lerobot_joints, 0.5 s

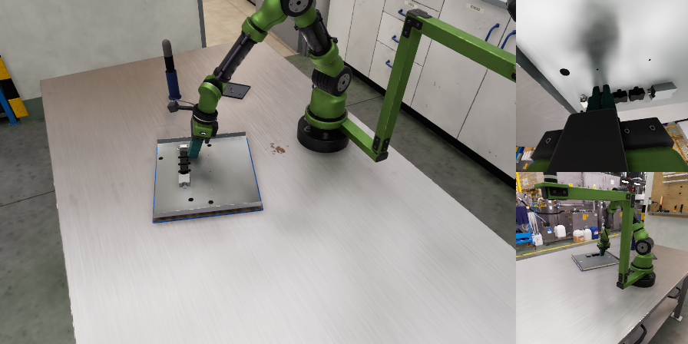R joints -16 29 -28 121 32 19 151, 416 -73 31, 32 -10 -94, 30 96 0, 6. Camera 634 802 752, -33 -66 -67, -90 44 0
{"j1.pos": -15.9, "j2.pos": 28.8, "j3.pos": -28.1, "j4.pos": 121.4, "j5.pos": 32.0, "j6.pos": 19.1, "j7.pos": 151.5, "grip.pos": 7}

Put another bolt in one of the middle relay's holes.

{"j1.pos": -16.5, "j2.pos": 28.5, "j3.pos": -28.9, "j4.pos": 121.3, "j5.pos": 31.4, "j6.pos": 19.7, "j7.pos": 151.7, "grip.pos": 12}
